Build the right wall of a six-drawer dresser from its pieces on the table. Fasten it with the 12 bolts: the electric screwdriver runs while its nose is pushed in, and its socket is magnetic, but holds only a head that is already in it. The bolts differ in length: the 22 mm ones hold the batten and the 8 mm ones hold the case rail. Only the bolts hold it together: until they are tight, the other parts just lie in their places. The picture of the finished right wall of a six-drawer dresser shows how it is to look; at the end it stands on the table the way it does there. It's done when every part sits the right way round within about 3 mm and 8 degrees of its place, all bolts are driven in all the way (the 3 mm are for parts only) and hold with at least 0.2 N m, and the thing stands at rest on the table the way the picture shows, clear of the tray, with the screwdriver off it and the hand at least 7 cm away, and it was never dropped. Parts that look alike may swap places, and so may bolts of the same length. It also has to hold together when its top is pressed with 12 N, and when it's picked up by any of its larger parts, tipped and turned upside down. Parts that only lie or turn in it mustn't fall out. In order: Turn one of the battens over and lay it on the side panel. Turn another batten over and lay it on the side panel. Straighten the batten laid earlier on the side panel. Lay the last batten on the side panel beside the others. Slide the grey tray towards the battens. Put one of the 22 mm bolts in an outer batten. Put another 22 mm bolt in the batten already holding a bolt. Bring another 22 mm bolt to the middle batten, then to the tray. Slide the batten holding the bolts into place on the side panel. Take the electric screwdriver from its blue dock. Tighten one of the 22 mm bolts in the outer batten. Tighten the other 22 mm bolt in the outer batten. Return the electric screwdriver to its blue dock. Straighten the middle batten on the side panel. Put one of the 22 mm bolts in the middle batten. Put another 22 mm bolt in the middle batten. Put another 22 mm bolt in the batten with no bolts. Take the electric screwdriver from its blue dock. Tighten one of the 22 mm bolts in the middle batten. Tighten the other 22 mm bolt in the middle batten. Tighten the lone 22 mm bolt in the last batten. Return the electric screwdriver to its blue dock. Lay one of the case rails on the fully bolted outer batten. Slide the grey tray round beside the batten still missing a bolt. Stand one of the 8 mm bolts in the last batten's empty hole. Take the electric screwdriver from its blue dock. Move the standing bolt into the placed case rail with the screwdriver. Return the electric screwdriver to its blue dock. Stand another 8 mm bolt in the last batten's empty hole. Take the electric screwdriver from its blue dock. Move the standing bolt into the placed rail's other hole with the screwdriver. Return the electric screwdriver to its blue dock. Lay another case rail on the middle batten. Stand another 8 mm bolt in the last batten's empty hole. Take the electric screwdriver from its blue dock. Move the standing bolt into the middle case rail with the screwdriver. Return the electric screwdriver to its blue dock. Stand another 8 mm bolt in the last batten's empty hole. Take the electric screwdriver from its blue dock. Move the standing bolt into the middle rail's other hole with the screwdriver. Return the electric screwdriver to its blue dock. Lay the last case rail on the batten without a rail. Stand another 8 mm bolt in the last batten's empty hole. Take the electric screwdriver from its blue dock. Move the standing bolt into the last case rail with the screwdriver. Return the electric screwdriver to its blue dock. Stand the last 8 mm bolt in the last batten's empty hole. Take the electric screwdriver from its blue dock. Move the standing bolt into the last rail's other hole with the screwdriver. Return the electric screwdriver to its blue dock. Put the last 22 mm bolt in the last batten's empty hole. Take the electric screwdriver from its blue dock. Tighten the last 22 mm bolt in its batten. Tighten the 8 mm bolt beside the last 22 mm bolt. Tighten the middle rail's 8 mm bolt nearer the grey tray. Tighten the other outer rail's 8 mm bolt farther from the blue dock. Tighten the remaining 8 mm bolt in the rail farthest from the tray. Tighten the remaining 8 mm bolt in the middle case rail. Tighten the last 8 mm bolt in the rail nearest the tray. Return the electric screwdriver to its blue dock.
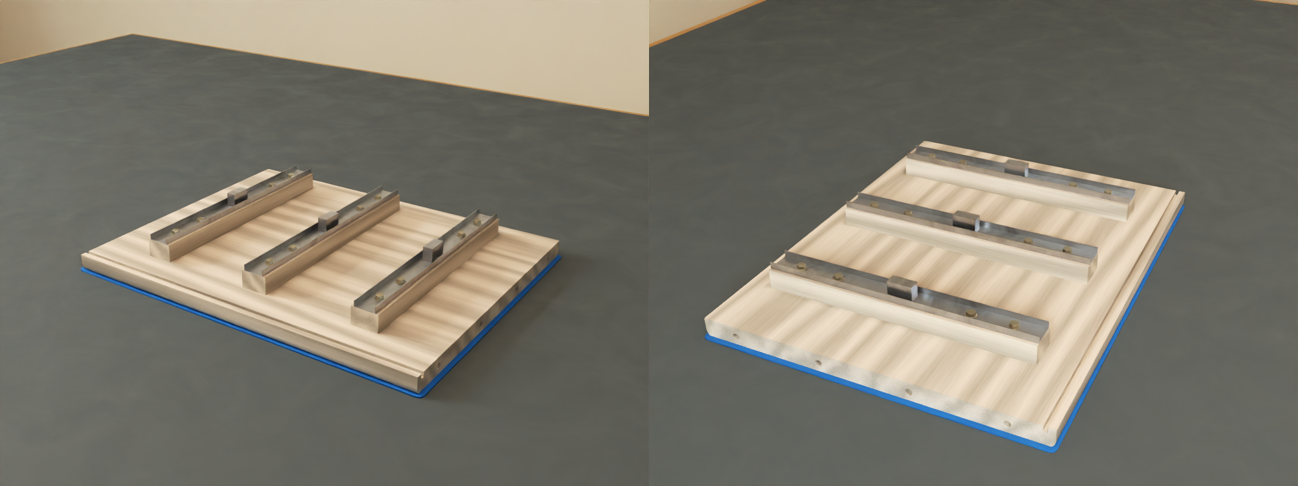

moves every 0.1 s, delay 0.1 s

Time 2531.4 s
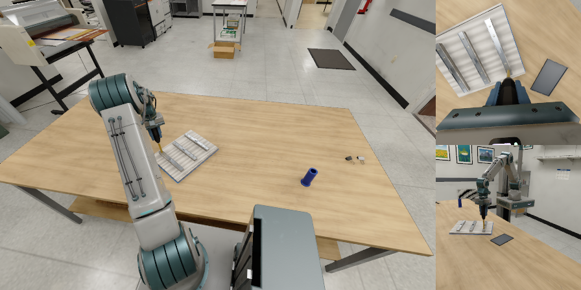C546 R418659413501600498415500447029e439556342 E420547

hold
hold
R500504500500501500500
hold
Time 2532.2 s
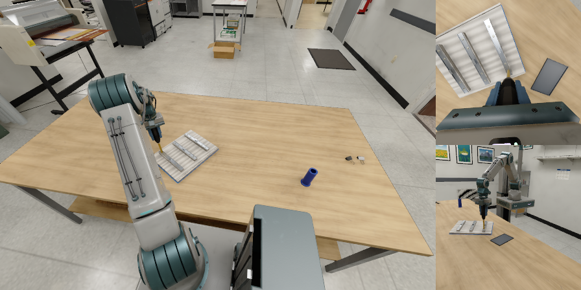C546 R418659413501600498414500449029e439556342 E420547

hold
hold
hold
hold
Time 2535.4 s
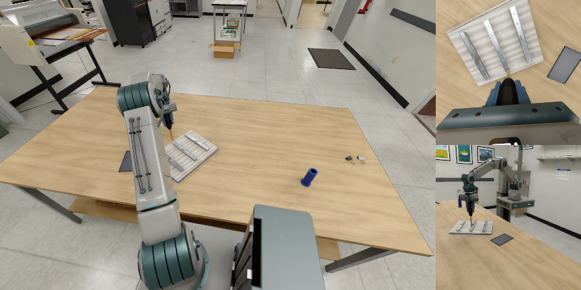C546 R432653433501600497414499449029e447567352 E420547

hold
hold
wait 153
R501500499
R501501498
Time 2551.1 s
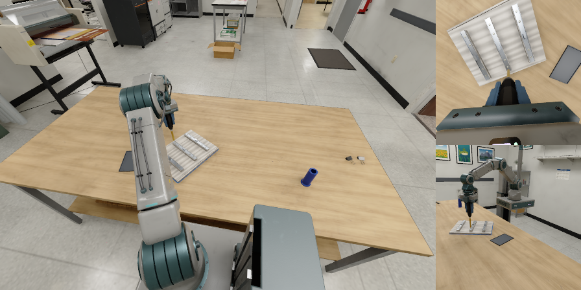C546 R432654433501600497414500449029e447567352 E420547

R502501497
R502501497
R503502497
R502502497
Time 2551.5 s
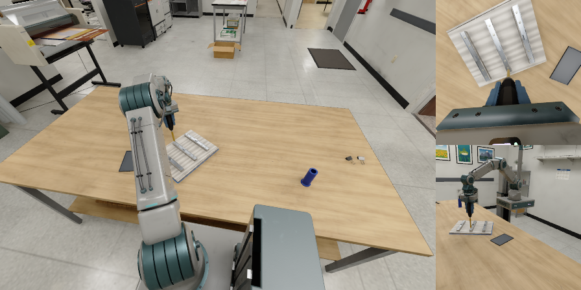C546 R433655432501600497414500449029e447566352 E420547

R502502496
R502501496
R502501498
R501501500
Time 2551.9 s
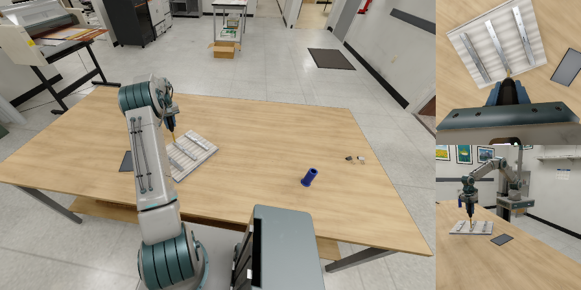C546 R434656431501600497414500449029e448565351 E420547

hold
R500501500
R500501500
R500501500
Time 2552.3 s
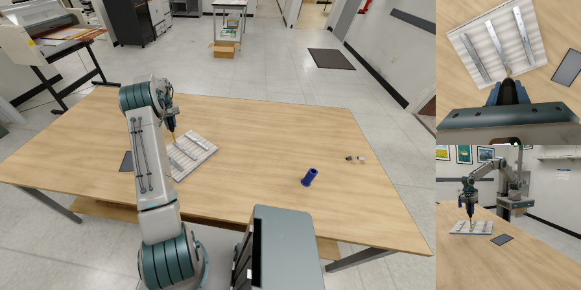C546 R434657431501600497414500449029e448566352 E420547

R500501500
R500499500
hold
hold
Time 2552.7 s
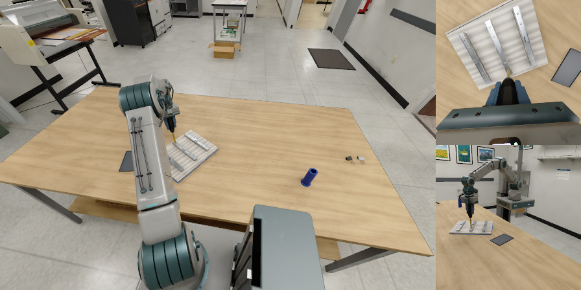C546 R434657431501600497414500449029e448566352 E420547

hold
hold
hold
hold
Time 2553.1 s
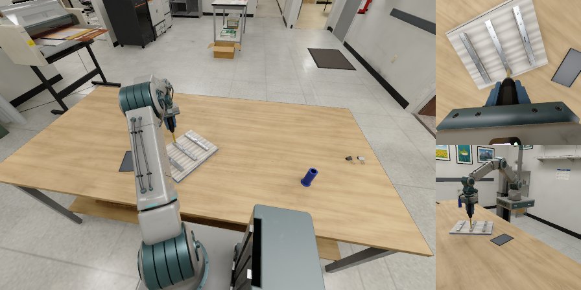C546 R434657431501600497414500449029e448566352 E420547

hold
hold
hold
hold
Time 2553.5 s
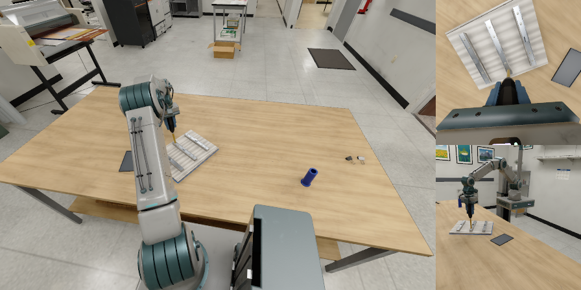C546 R434657431501600497414500449029e448566352 E420547

hold
hold
hold
hold
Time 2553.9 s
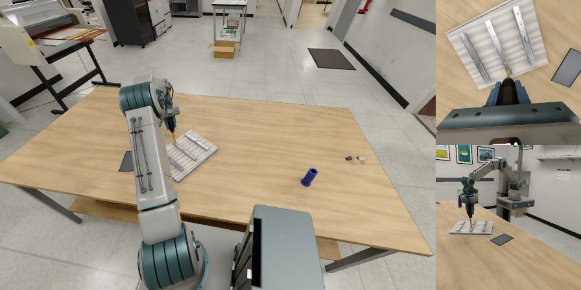C546 R434657431501600497414500449029e448566352 E420547

hold
hold
R500500499
R500503499
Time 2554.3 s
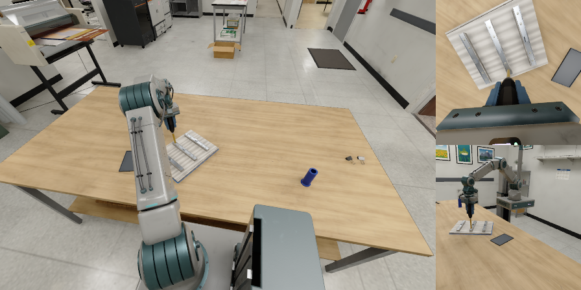C546 R434657431501600497414500449029e448566352 E420547

R500505499500501500500
R500506499
hold
hold
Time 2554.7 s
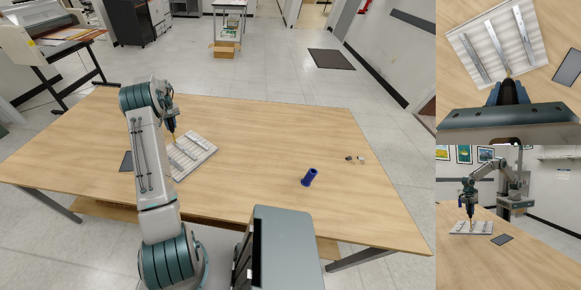C546 R434658431501600497414500450029e447566352 E420547

R500504500500501500500
hold
R500505500
R500505499
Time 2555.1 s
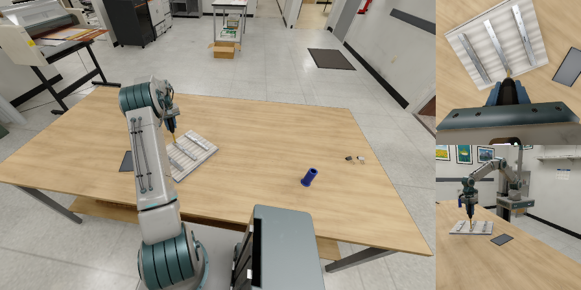C546 R434658431501600497413500450029e447566352 E420547

R500504499500501500500
R500504499
R500505500
hold
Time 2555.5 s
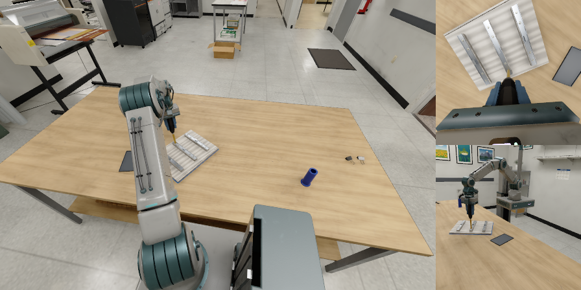C546 R434658431501600498413500451029e447566352 E420547

R500505500500501500500
hold
R500504499500501500500
hold
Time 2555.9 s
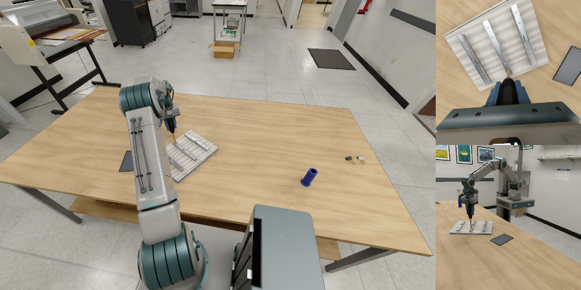C546 R434659431501600498412500452029e447566352 E420547

R500505499
hold
R500505500500501500500
R500505500
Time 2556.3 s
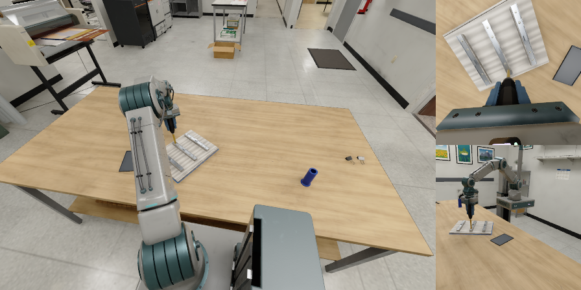C546 R434659431501600498412500452029e447566352 E420547

hold
R500505500500501500500
hold
hold
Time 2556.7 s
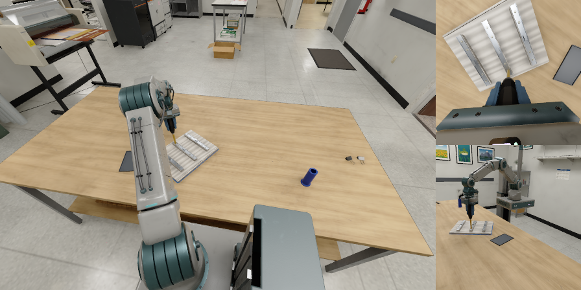C546 R434659431501600498412500453029e447567352 E420547

R499506499500501500500
hold
R500499501500500500500
hold
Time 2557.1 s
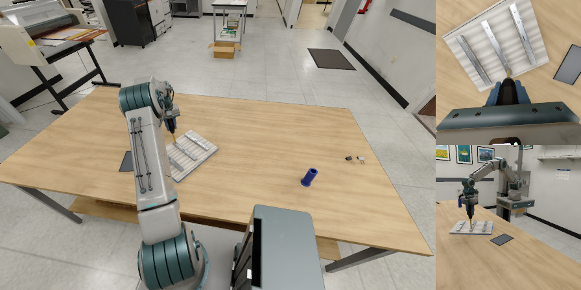C546 R434659431501600498411500454029e447566352 E420547

hold
hold
hold
hold
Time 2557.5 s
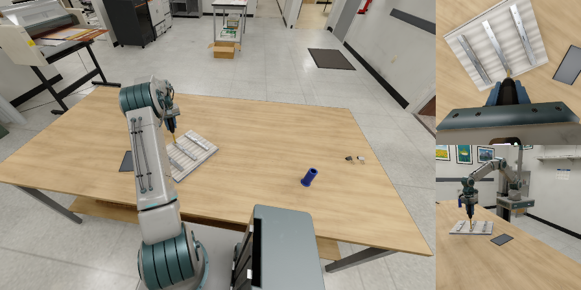C546 R434658431501600497412499453029e447567352 E420547

R500502500
hold
hold
hold
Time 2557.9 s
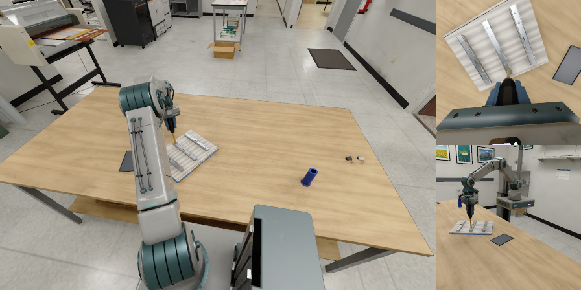C546 R434658431501600497412499453029e447566352 E420547

hold
hold
hold
hold
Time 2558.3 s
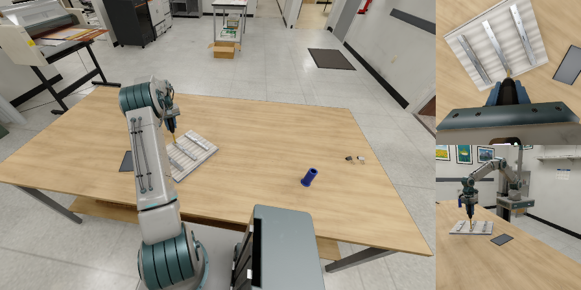C546 R434658431501600497412500453029e447566352 E420547

hold
hold
hold
hold
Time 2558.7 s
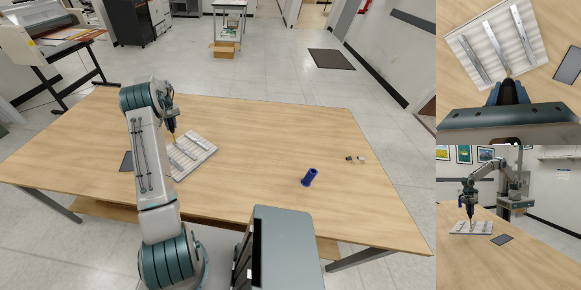C546 R434658431501600497412500453029e447566352 E420547

hold
hold
hold
R500501500
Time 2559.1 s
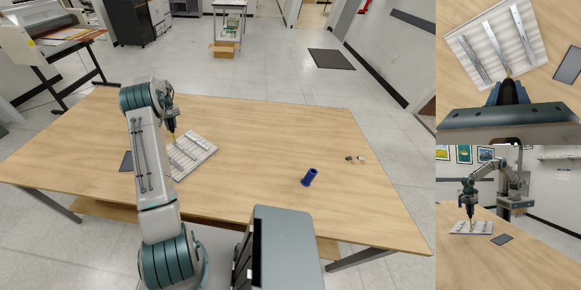C546 R434658431501600497412500453029e447566352 E420547

R500498500
R501495501
R501489502
R504484505
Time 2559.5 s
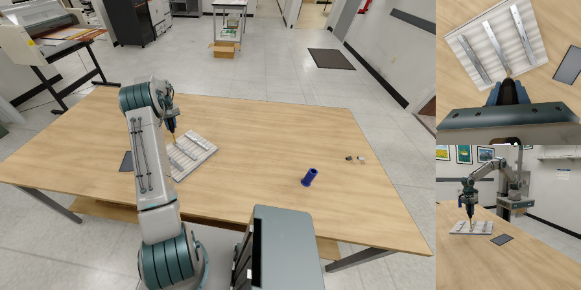C546 R434658431501600497412499453029e448566352 E420547

R507485510
R513490518
R519494527
R523497531
